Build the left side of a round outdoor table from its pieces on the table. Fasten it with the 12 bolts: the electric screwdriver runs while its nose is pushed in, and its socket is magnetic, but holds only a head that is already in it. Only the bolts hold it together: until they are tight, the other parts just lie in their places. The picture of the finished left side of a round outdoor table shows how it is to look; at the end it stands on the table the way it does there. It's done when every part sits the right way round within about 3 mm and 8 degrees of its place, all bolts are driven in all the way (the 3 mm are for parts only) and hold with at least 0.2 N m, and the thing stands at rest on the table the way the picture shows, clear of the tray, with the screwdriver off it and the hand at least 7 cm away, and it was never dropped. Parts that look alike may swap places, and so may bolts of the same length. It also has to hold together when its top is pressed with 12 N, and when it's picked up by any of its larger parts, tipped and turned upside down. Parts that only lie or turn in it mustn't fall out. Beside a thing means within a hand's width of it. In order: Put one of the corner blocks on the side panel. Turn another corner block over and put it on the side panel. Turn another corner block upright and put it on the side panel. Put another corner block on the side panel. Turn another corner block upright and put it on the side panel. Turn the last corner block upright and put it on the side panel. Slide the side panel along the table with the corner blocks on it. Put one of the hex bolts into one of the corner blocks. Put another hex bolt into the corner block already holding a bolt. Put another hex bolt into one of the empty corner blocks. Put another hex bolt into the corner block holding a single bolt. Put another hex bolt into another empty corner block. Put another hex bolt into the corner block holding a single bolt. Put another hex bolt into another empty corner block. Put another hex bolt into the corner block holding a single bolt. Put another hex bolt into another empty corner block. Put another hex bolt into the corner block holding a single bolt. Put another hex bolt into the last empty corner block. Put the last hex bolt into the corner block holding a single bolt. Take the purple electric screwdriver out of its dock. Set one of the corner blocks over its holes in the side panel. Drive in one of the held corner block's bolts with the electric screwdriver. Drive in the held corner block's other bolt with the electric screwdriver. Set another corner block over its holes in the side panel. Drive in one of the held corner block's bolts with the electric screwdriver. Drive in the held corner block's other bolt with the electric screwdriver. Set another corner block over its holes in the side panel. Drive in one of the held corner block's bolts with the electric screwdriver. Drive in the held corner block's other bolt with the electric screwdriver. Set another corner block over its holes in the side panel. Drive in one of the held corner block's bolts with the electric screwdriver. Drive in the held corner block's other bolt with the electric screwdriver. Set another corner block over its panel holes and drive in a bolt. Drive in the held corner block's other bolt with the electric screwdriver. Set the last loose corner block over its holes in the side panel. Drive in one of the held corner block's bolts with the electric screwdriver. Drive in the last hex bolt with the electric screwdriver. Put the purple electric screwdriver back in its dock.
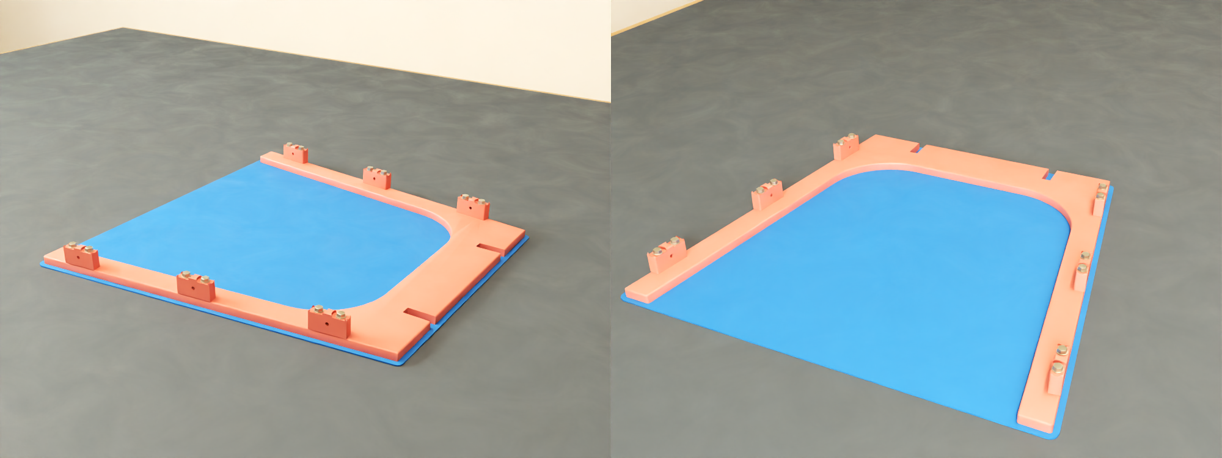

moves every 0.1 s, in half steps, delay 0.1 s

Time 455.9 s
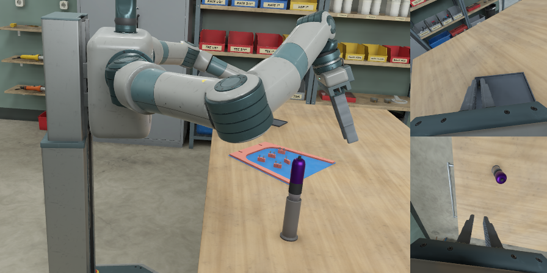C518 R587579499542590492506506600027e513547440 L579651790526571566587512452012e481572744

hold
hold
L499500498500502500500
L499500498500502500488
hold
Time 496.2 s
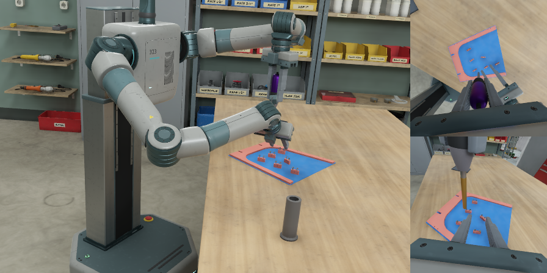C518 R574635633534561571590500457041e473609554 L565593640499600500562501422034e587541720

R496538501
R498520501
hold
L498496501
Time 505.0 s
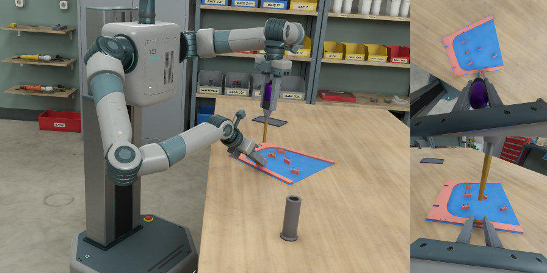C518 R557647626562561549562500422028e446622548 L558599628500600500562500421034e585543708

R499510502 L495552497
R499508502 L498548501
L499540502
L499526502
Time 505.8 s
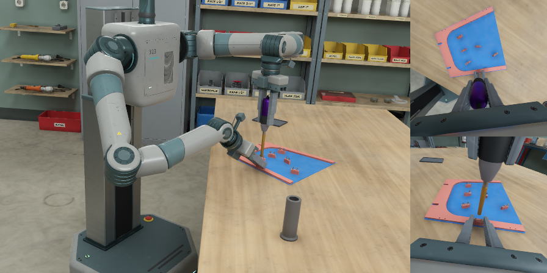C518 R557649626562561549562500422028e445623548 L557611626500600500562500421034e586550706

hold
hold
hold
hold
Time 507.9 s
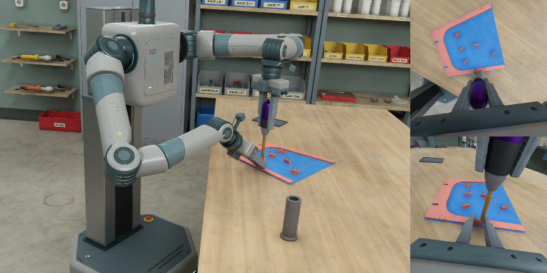C518 R557649626562561549562500422028e445623548 L557614623500600500562500421034e585552703

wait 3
L499500502
L499504504
L499506504
L497506503
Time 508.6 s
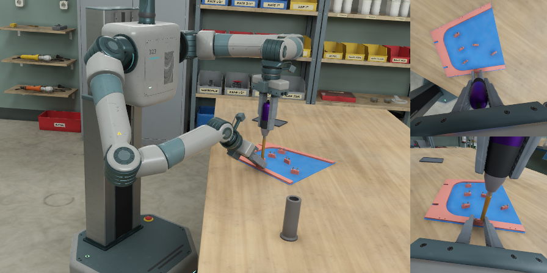C518 R557649626562561549562500422028e445623548 L557614623500600500562500421034e585552703

L498506501
L498506501
L499506502
L499508502
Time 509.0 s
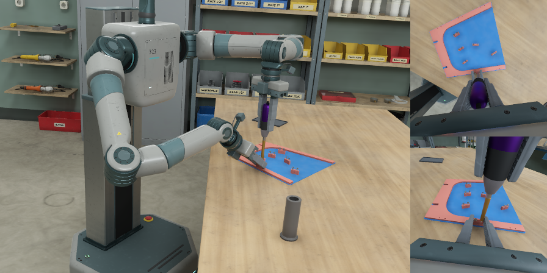C518 R557649626562561549562500422028e445623548 L557615624500600500562499421034e585553703

hold
L499506502
hold
L499506502
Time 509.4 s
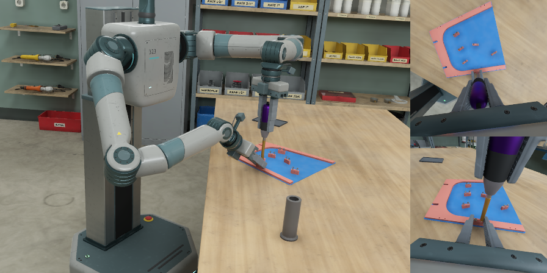C518 R557649626562561549562500422028e445623548 L557616623500600500562500421034e585553703

L499506502
hold
L499506502
hold
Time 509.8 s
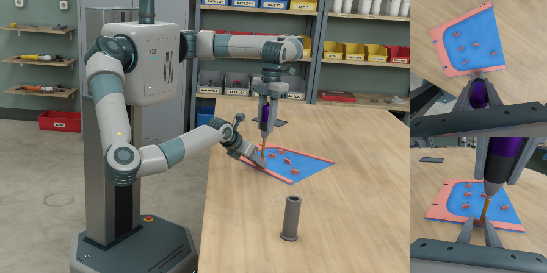C518 R557649626562561549562500422028e445623548 L557616623500600500562500421034e585554703

L499506502
L499506502
hold
L499506502
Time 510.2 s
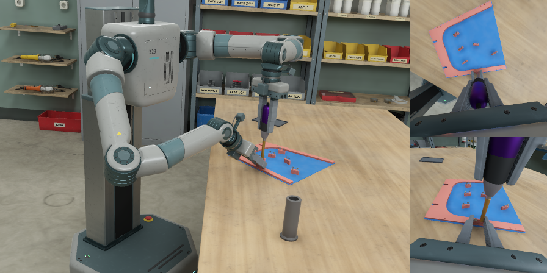C518 R557649626562561549562500422028e445623548 L557617623500600500562500421034e585554703

hold
L499506502
hold
L499508502
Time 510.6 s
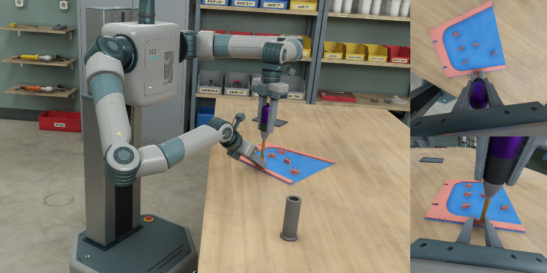C518 R557649626562561549562500422028e445623548 L557617623500600500562500421034e585554703

hold
L499506502
hold
hold
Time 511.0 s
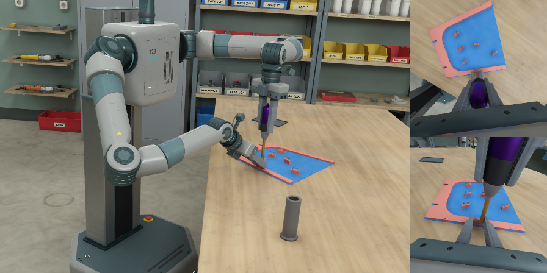C518 R557649626562561549562500422028e445623548 L557617623500600500562500421034e585554703

L499506502
hold
hold
L499508502
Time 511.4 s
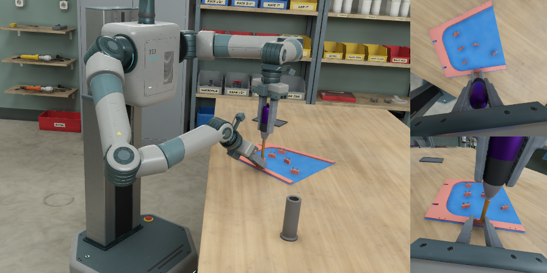C518 R557649626562561549562500422028e445623548 L557617623500600500562500421034e585554703

hold
L499506502
hold
L499506502
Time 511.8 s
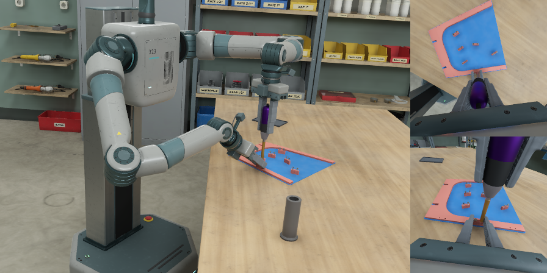C518 R557649626562561549562500422028e445623548 L557617623500600500562500421034e585554703

hold
hold
L499506502
L499508502
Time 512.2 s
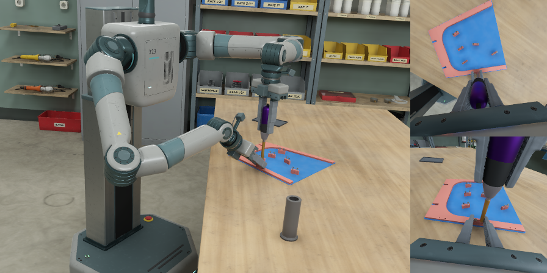C518 R557649626562561549562500422028e445623548 L557618623500600500562500421034e585555703

hold
L499506502
hold
hold
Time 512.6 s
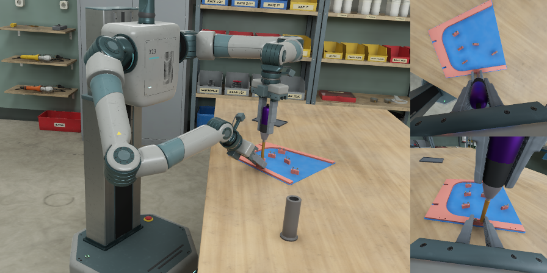C518 R557649626562561549562500422028e445623548 L557618623500600500562500421034e585555703

L499506502
hold
L499508502
hold
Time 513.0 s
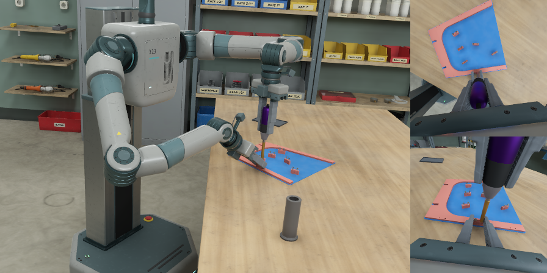C518 R557649626562561549562500422028e445623548 L557618623500600500562500421034e585555703

hold
hold
hold
hold
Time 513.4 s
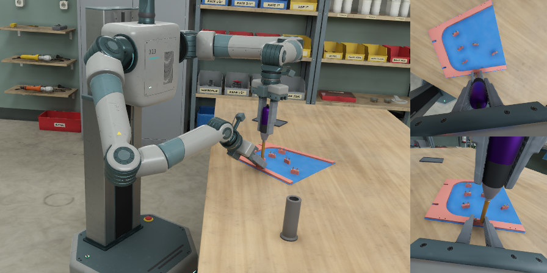C518 R557649626562561549562500422028e445623548 L557618623500600500562500421034e585555703

hold
L499506502
hold
L499508502
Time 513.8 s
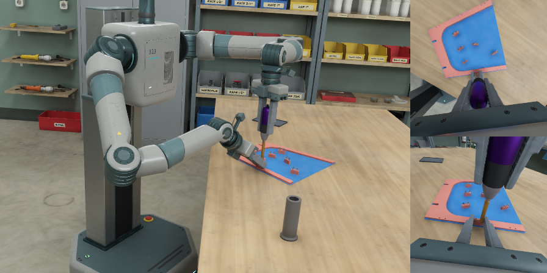C518 R557649626562561549562500422028e445623548 L557618623500600500562500421034e585555703

hold
hold
R499502502
L499506502500500500500
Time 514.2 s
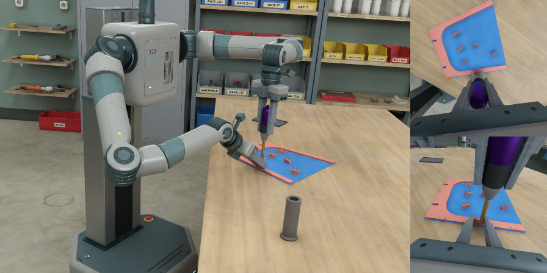C518 R557649626562561549562500422028e445623548 L557618623500600500562500422034e585555703

hold
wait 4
L499504502
L499498502
L498488501
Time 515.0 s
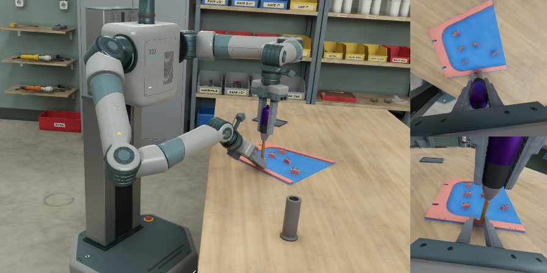C518 R557649626562561549562500422028e445623548 L557618623500600500562500422034e585555703

L498478501
L497470503
L494464509
L490468514
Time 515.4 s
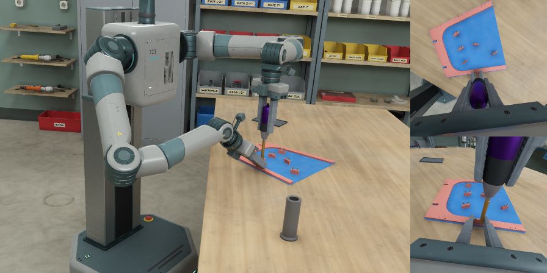C518 R557649626562561549562500422028e445623548 L557616623500600500562500422034e585554703

R499504502 L487482517
L485492517
L488500513
L491502510
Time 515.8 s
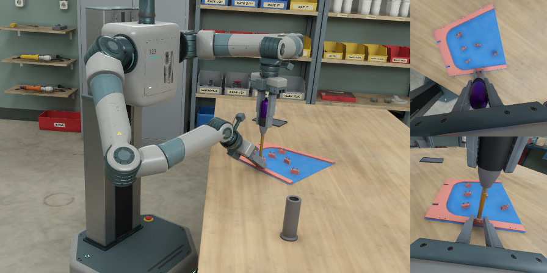C518 R557649626562561549562500422028e445623548 L555613626500600500562500422034e586552705

R499502502
hold
hold
hold
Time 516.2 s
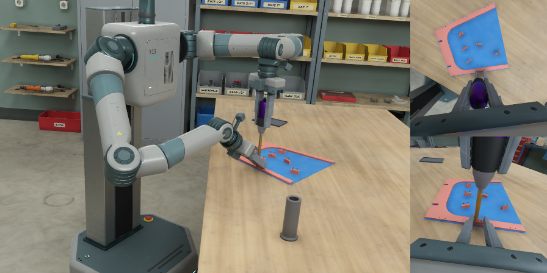C518 R557649626562561549562500422028e445623548 L554613627500600500562500422034e586552705

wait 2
L499498502
L499502502
L499506502
L499508502
L499508502
L499506502
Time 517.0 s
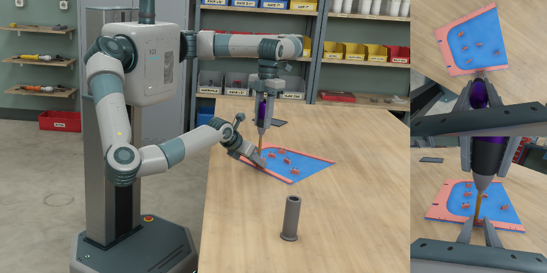C518 R557649626562561549562500422028e445623548 L555615627500600500562500422034e586553705

L499506502
L499506502
L499508502
hold
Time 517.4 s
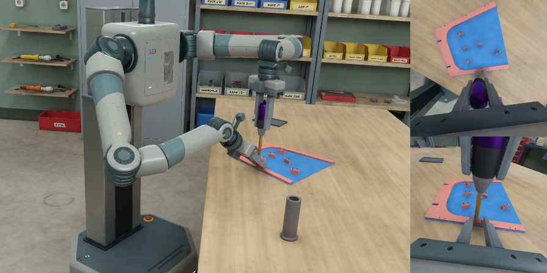C518 R557649626562561549562500422028e445623549 L555615627500600500562500422034e586553705

hold
L499506502
hold
L499504502
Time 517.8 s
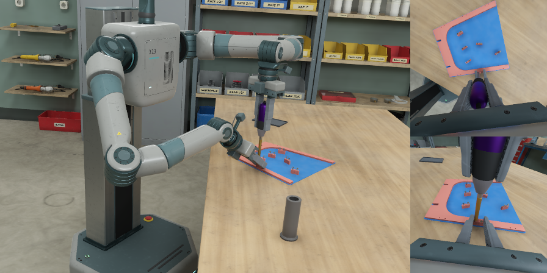C518 R557649626562561549562500422028e445623549 L555616627500600500562500422034e586554705

L499506502
hold
L499506502
L499506502
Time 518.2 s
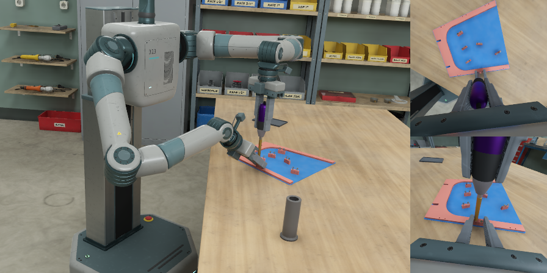C518 R557649626562561549562500422028e445623549 L555616627500600500562500422034e586554705

hold
L499506502
hold
L499508502
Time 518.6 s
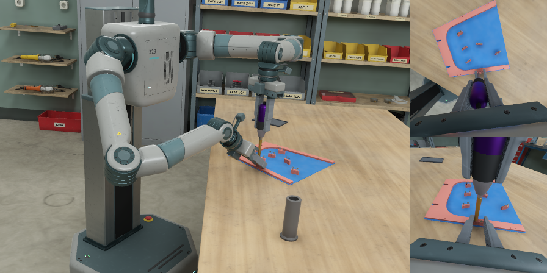C518 R557649626562561549562500422028e445623549 L555617627500600500562500422034e586554705

hold
hold
hold
hold
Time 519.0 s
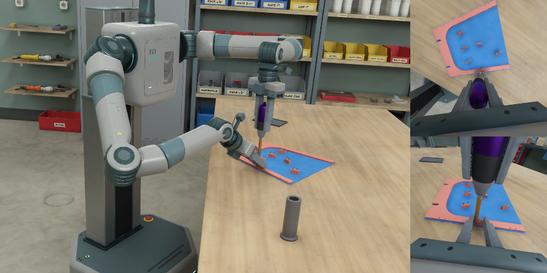C518 R557649626562561549562500422028e445623549 L555617627500600500562500422034e586555705

hold
L498506501
hold
hold
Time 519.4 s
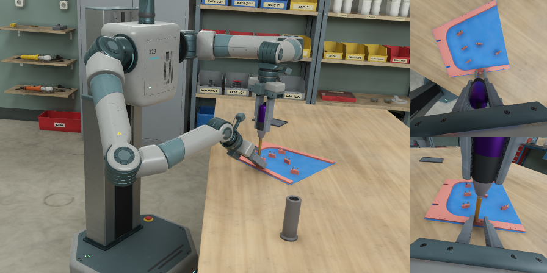C518 R557649626562561549562500422028e445623549 L555617627500600500562500422034e586555705

L499506502
hold
L499506502
hold
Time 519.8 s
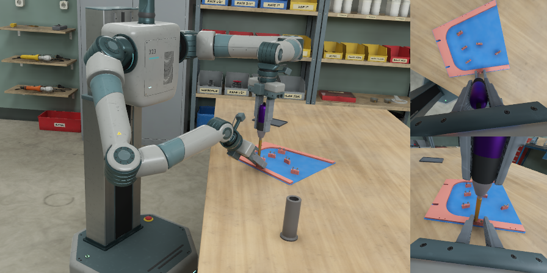C518 R557649626562561549562500422028e445623549 L555617627500600500562500422034e586555705

L499508502
hold
hold
hold
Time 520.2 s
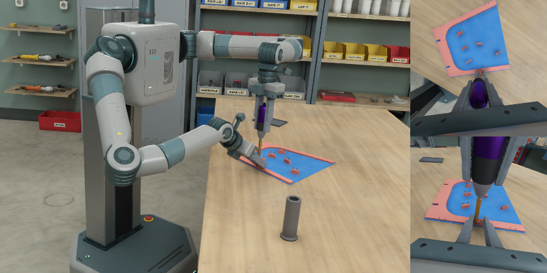C518 R557649626562561549562500422028e445623549 L555617627500600500562500422034e586555705

hold
hold
hold
L499506502
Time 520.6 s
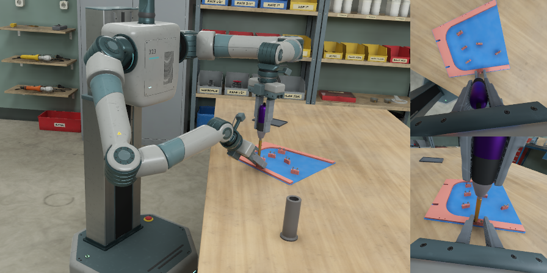C518 R557649626562561549562500422028e445623549 L555618627500600500562500422034e586555705

hold
L499508502
hold
L499506502
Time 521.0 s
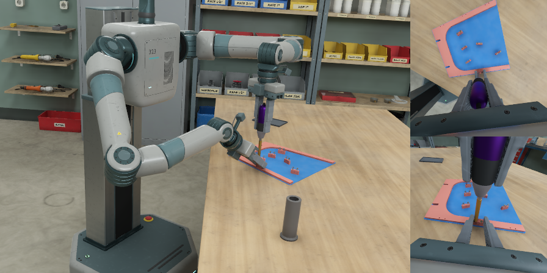C518 R557649626562561549562500422028e445623549 L555618627500600500562500422034e586555705

hold
L499506502
hold
hold
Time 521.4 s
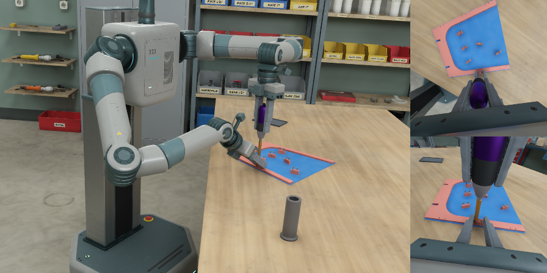C518 R557649626562561549562500422028e445623549 L554618627500600500562500422034e586555705

L499506502
hold
L499508502
hold
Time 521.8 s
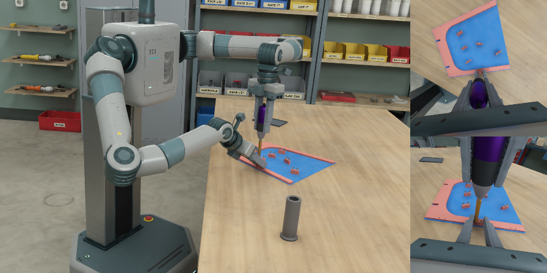C518 R557649626562561549562500422028e445623549 L555618627500600500562500422034e586555705

L499506502
hold
L499506502
hold
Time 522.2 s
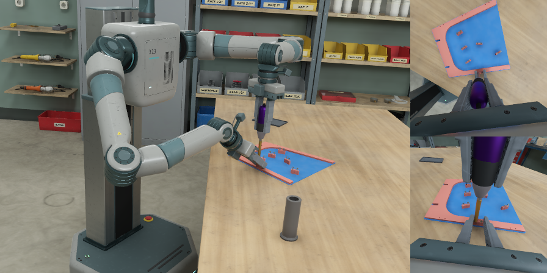C518 R557649626562561549562500422028e445623549 L555618627500600500562500422034e586555705

hold
hold
hold
hold
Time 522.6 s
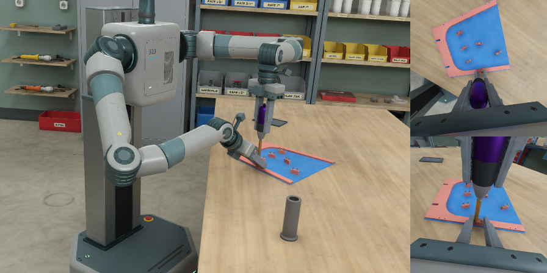C518 R557649626562561549562500422028e445623549 L555618627500600500563500422034e586555705

hold
hold
Le497598489
hold
